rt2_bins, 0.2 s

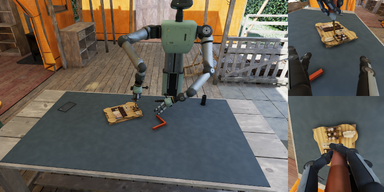R 487 -345 163, -17 -21 -96, 87 42 -24, 26, tips 0 -13 143, 23 -8 143, 0 31 147, -23 -2 145. L 472 -165 88, 0 -91 -42, -100 0 0, 126, tips 0 76 145, 23 -102 130, 0 -74 147, -23 -102 129. Base. Camera 1807 -141 987, -85 -8 -52, -10 100 0

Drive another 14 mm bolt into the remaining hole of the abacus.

0 127 128 126 128 129 128 232 128 128 128 128 128 128 128 128 128 128 128 128 128 128 128 128 128 128 0 128 128 128 128 128 128 128 128 128 128 128 128 128 128 128
